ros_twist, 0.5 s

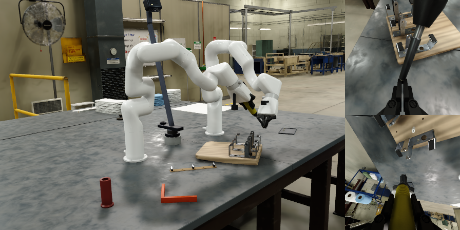R 433 151 252, 15 64 -75, -98 0 -19, 33. L 451 291 128, 11 -60 -79, -99 -17 -1, 3. Camera 1361 -1286 538, -71 68 -19, 69 72 -4

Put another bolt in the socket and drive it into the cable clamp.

right_twist: {linear: {x: 0.000, y: 0.000, z: 0.000}, angular: {x: 0.00, y: 0.00, z: 0.00}}
right_gripper: {position: 0.000}
left_twist: {linear: {x: 0.012, y: 0.000, z: 0.004}, angular: {x: 0.07, y: -0.34, z: -0.29}}
left_gripper: {position: 0.000}
